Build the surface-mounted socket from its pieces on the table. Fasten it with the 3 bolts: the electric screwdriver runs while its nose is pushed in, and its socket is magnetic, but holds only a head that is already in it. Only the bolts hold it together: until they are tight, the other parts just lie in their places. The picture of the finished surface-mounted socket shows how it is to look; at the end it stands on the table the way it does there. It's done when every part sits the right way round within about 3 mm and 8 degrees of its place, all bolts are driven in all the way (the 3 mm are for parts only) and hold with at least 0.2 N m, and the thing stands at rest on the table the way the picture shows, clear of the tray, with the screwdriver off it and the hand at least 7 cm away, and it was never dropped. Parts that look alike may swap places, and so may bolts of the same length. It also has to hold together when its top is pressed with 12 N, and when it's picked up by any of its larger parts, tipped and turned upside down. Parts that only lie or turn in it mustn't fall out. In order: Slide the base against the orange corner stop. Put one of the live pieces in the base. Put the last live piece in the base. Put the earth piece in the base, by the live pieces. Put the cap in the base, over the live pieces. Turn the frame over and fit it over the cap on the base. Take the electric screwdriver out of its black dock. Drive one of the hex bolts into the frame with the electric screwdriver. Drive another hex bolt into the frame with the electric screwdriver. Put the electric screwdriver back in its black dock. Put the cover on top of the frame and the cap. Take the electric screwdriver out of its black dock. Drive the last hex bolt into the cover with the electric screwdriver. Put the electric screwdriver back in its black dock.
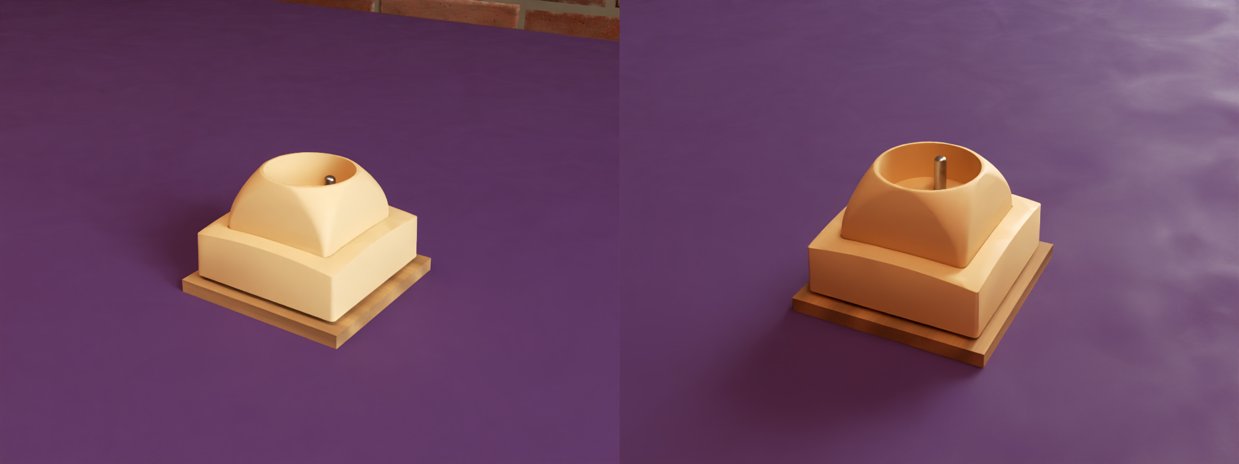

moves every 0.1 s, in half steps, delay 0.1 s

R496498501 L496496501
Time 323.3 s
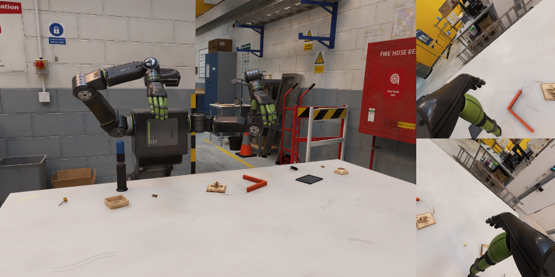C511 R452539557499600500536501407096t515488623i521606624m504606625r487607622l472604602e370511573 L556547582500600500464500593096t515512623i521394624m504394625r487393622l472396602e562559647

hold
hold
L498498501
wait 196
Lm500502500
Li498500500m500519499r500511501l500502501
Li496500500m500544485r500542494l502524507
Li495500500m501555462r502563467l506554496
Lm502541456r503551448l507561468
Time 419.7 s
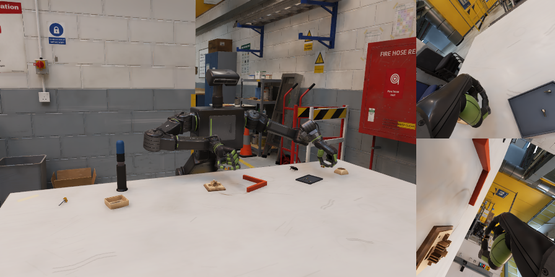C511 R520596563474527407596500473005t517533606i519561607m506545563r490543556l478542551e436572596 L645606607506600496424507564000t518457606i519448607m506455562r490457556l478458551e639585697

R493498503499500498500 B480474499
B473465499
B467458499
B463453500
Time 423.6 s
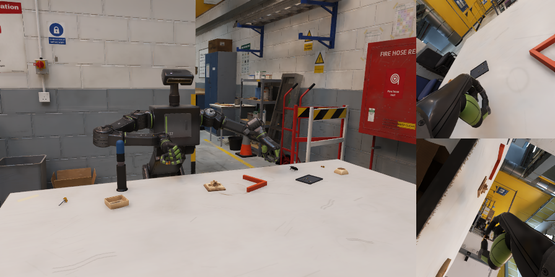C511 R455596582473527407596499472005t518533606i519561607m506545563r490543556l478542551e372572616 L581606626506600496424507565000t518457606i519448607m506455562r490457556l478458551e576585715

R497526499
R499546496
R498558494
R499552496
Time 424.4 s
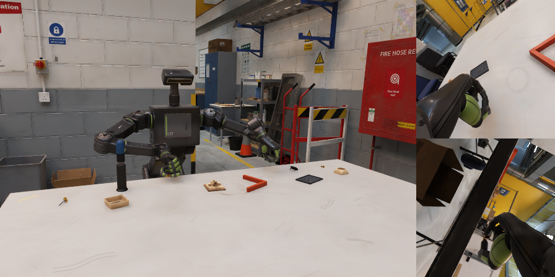C511 R455610581473526407596499472005t518533606i519561607m506545563r490543556l478542551e372580617 L581606626506600496424507565000t518457606i519448607m506455562r490457556l478458551e576585715

hold
R498498501
R498502501
R498508501e504498499
R500516500
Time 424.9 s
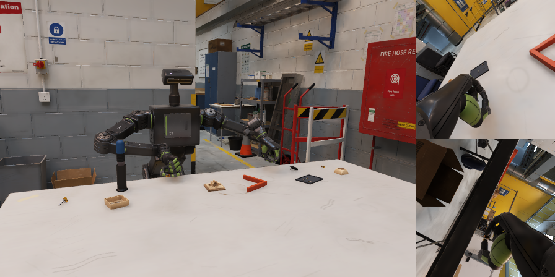C511 R455611581473527407596499472005t517533606i519561607m506545563r490543556l478542551e372580617 L581606626506600496424507565000t518457606i519448607m506455562r490457556l478458551e576585715

R499520498498500501500
R498518501
R497510503
R499504503
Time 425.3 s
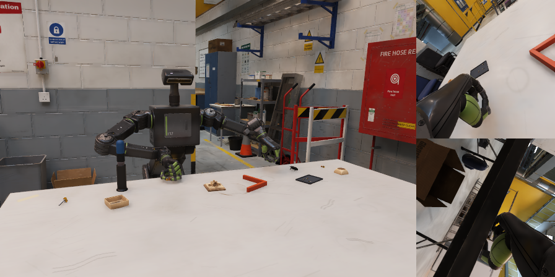C511 R455615581473526407596499472005t517533606i519561607m506545563r490543556l478542551e373582617 L581606626506600496424507565000t518457606i519448607m506455562r490457556l478458551e576585715

R498500501
hold
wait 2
R498500501
R498502501
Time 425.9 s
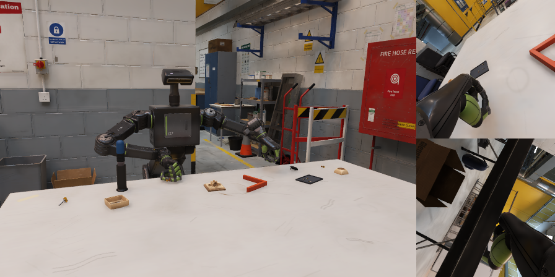C511 R455615581473526407596499472005t517533606i519561607m506545563r490543556l478542551e373582617 L581606626506600496424507565000t518457606i519448607m506455562r490457556l478458551e576585715

R498504501
hold
R498502501
R499504503
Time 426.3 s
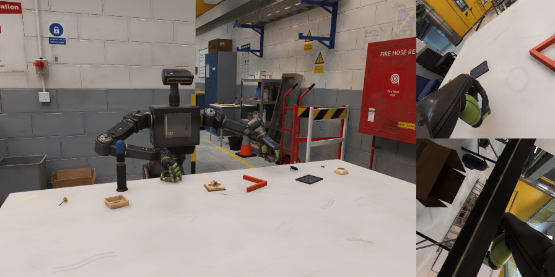C511 R455616581473526407596499472005t517533606i519561607m506545563r490543556l478542551e373583618 L581606626506600496424507565000t518457606i519448607m506455562r490457556l478458551e576585715

R499504503
R498502501
R498498501
hold
